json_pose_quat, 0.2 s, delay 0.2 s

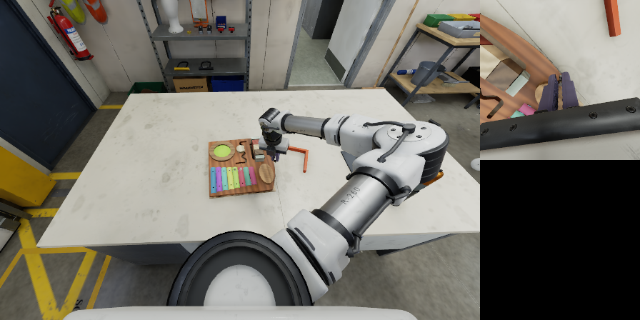R 730 -155 81, 5 -23 -97, -42 -89 19, 8. Base. Head 0 52. Camera 245 0 687, 62 0 -79, 0 -100 0
{"arm": {"position": [0.730, -0.155, 0.081], "rotation": [0.106, 0.971, -0.210, 0.048], "gripper": 0.008}, "base": [0.000, 0.000, 0.000], "head": [-0.001, 0.907]}

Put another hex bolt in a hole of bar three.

{"arm": {"position": [0.719, -0.052, 0.086], "rotation": [0.056, 0.989, -0.128, -0.046], "gripper": 0.007}, "head": [-0.002, 0.907]}
